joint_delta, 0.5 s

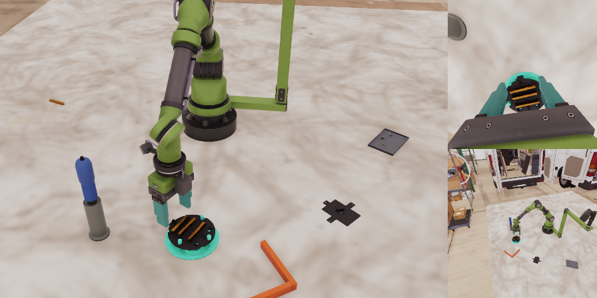R joints -5 34 -8 98 -9 57 -82, 446 -9 59, 0 0 -100, -87 49 0, 66. Camera 1184 208 787, -80 -11 -59, -13 99 0

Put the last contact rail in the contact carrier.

R534413404663583416722514
